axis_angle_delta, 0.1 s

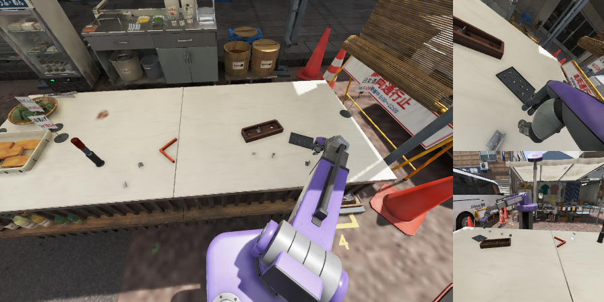R 575 -390 839, 0 1 -100, 95 -31 0, 17, tips 15 31 122, 23 62 123, 6 62 123, -9 31 78, -18 32 71. Base. Head -5 54. Camera 29 163 1653, 59 -5 -81, -9 -100 0

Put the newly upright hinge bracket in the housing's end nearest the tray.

position: -0.2 0.1 -0.6; rotation: 0.00 0.00 1.00 19.0; gripper: 1.1; thumb: 0.0 0.2 0.0; index: 0.1 0.0 0.0; middle: 0.0 0.0 -0.1; ring: -0.1 0.0 0.0; little: 0.0 0.1 0.0
base: 0.0 0.0 0.0
